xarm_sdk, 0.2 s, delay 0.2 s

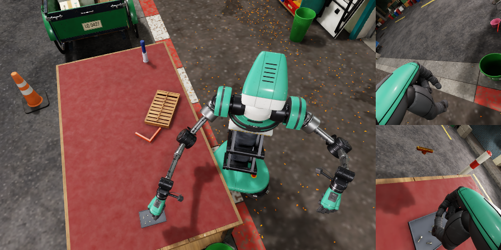R 699 -441 95, 3 -1 -100, 94 -34 4, 0, tips 17 39 106, 19 52 108, 7 43 71, -10 40 64, -21 39 57. L 541 350 261, 0 -1 -100, -96 26 0, 14, tips 15 -26 124, 15 -67 126, 6 -43 75, -10 -40 66, -21 -39 59. Base. Camera 1068 -175 1579, -55 -13 -83, -21 98 -2
right.set_servo_cartesian([698.8, -440.8, 95.1, 177.9, 0.0, 69.9])
right.set_gripper_position(0)
right.move_thumb(17.2, 38.9, 106.1)
right.move_index(19.0, 51.9, 108.1)
right.move_middle(6.7, 43.5, 71.0)
right.move_ring(-10.1, 40.1, 63.7)
right.move_little(-21.1, 39.0, 57.2)
left.set_servo_cartesian([541.3, 350.1, 261.5, -179.8, -0.4, -105.2])
left.set_gripper_position(126)
left.move_thumb(15.3, -26.0, 123.9)
left.move_index(15.3, -67.1, 125.6)
left.move_middle(6.5, -43.4, 74.5)
left.move_ring(-9.9, -39.9, 66.1)
left.move_little(-21.0, -38.8, 59.2)
base.move(0.0, 0.0, 0.0)

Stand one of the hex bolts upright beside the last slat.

right.set_servo_cartesian([698.9, -440.5, 94.7, 177.9, 0.0, 70.0])
right.move_thumb(17.3, 39.8, 105.8)
right.move_index(19.5, 51.4, 107.7)
right.move_middle(6.6, 43.5, 71.4)
right.move_ring(-10.1, 40.2, 64.1)
right.move_little(-21.1, 39.0, 57.1)
left.set_servo_cartesian([541.6, 350.3, 261.3, -179.8, -0.5, -105.2])
left.move_thumb(15.4, -25.8, 123.9)
left.move_index(15.5, -66.8, 125.0)
left.move_middle(6.5, -43.3, 74.5)
left.move_ring(-9.9, -40.0, 65.6)
left.move_little(-20.9, -38.7, 59.2)
base.move(-5.5, -1.5, -0.3)
